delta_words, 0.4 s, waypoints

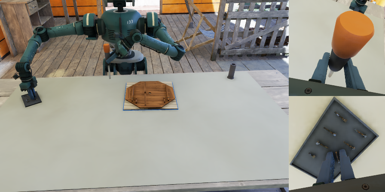R -722 778 1178, 1 100 -1, 9 1 100, 12. L -215 525 1172, -78 60 -16, -21 -1 98, 29. Base. Camera 793, -1 55 83, 100 1 0

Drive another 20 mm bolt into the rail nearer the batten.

R tipaway 0 close 12 L right 0 close 29 B500500500
